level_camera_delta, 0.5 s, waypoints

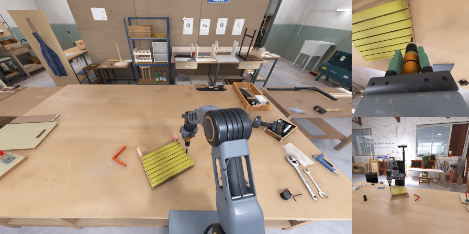R 72 624 543, -8 99 15, 88 0 47, 35. Base. Camera 1620, 0 65 76, 100 0 0

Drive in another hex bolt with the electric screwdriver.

R500504500499500499490
